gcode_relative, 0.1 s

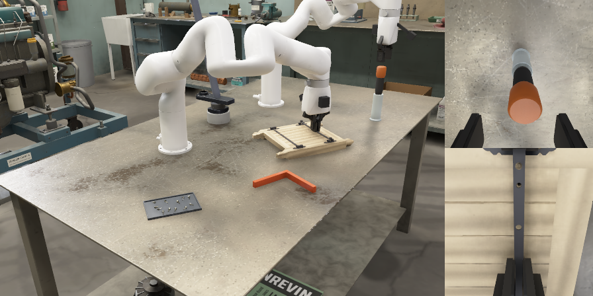R 448 26 64, 0 0 -100, 51 86 0, 6. L 556 384 271, 0 0 -100, -2 -100 0, 62. Camera 1088 -1303 596, -58 71 -39, 78 62 -3

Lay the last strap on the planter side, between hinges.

T1 G91 G1 X0.2 Y0.1 Z-0.5 A0.0 B0.0 C0.0 S0.4
